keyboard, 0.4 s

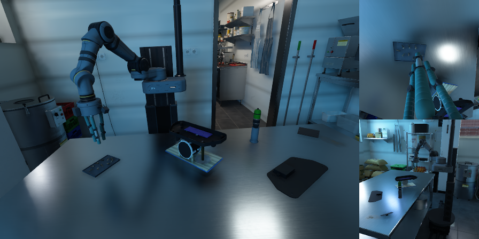R -416 385 749, 1 100 0, -34 0 94, 30. Base. Camera 512, -2 37 93, 100 5 0

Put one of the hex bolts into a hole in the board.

> a43 f8 s6 e4
